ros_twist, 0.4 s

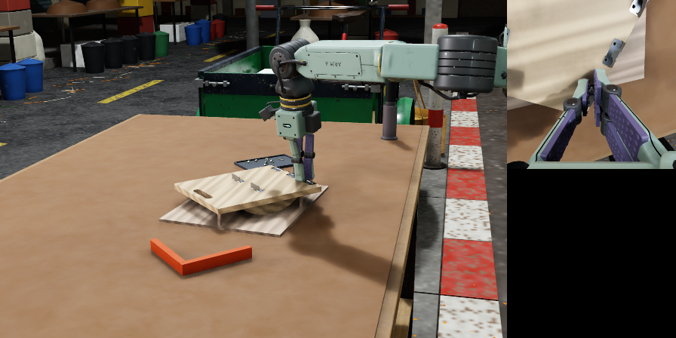R 681 129 63, -4 -15 -99, -29 -94 15, 5. Base. Camera 386 1511 483, 27 -92 -28, -96 -27 -2

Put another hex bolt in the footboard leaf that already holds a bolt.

twist: {linear: {x: 0.004, y: 0.004, z: -0.001}, angular: {x: 0.00, y: 0.00, z: 0.00}}
gripper: {position: 0.000}
cmd_vel: {linear: {x: 0.000, y: 0.000}, angular: {z: 0.000}}
